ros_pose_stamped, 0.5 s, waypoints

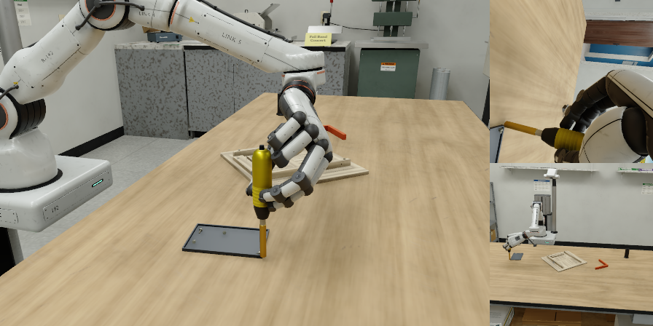R 704 -135 888, -51 -61 -60, 77 -64 1, 25, tips 22 43 176, 33 91 177, 9 89 178, -14 61 80, -31 59 72. Base. Camera 858 -742 1167, -28 90 -34, 96 29 -1
pose: {position: {x: 0.7043, y: -0.1350, z: 0.8879}, orientation: {x: 0.812, y: 0.377, z: -0.402, w: 0.192}}
gripper: {position: 0.0253}
thumb: {thumb_x: 0.0216, thumb_y: 0.0433, thumb_z: 0.1759}
index: {index_x: 0.0334, index_y: 0.0908, index_z: 0.1774}
middle: {middle_x: 0.0091, middle_y: 0.0890, middle_z: 0.1775}
ring: {ring_x: -0.0143, ring_y: 0.0611, ring_z: 0.0795}
little: {little_x: -0.0311, little_y: 0.0591, little_z: 0.0723}
base: {forward: 0.0000, left: 0.0000, turn_left: 0.000}

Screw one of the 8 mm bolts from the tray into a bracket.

pose: {position: {x: 0.7013, y: -0.1307, z: 0.8899}, orientation: {x: 0.812, y: 0.377, z: -0.402, w: 0.192}}
gripper: {position: 0.0107}
thumb: {thumb_x: 0.0239, thumb_y: 0.0662, thumb_z: 0.1689}
index: {index_x: 0.0323, index_y: 0.0801, index_z: 0.1745}
middle: {middle_x: 0.0086, middle_y: 0.0789, middle_z: 0.1734}
ring: {ring_x: -0.0147, ring_y: 0.0617, ring_z: 0.0797}
little: {little_x: -0.0302, little_y: 0.0586, little_z: 0.0729}
base: {forward: -0.0001, left: -0.0002, turn_left: 0.000}
